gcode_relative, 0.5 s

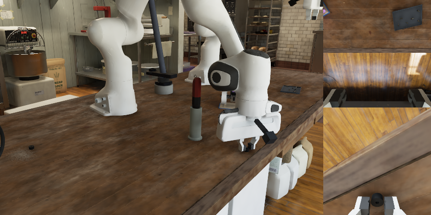R 650 -378 17, 0 0 -100, -50 -86 0, 18. L 599 332 387, 0 0 -100, 0 100 0, 80. Camera 974 -1153 396, -62 72 -30, 76 65 0

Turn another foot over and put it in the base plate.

T1 G91 G1 X-0.8 Y0.5 Z14.4 A0.0 B0.1 C-1.0 S0.1
T2 G91 G1 X-2.9 Y-10.3 Z-8.5 A-2.1 B0.2 C0.0 S40.0
